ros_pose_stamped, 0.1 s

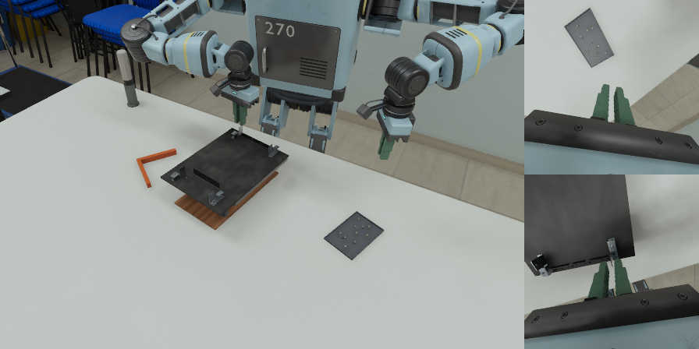R 288 -110 153, 0 0 -100, -31 -95 0, 11. L 399 324 229, 0 0 -100, -94 -34 0, 10. Base. Camera 1220 262 826, -71 -22 -67, -32 95 3
right_pose: {position: {x: 0.2881, y: -0.1102, z: 0.1528}, orientation: {x: -0.987, y: 0.158, z: 0.000, w: 0.000}}
right_gripper: {position: 0.0110}
left_pose: {position: {x: 0.3995, y: 0.3240, z: 0.2292}, orientation: {x: -0.819, y: 0.574, z: 0.001, w: 0.001}}
left_gripper: {position: 0.0096}
base: {forward: 0.0000, left: 0.0000, turn_left: 0.000}

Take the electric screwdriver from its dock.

right_pose: {position: {x: 0.2922, y: -0.1174, z: 0.1814}, orientation: {x: -0.988, y: 0.154, z: 0.000, w: 0.000}}
left_pose: {position: {x: 0.3995, y: 0.3240, z: 0.2291}, orientation: {x: -0.819, y: 0.574, z: 0.001, w: 0.001}}
left_gripper: {position: 0.0098}
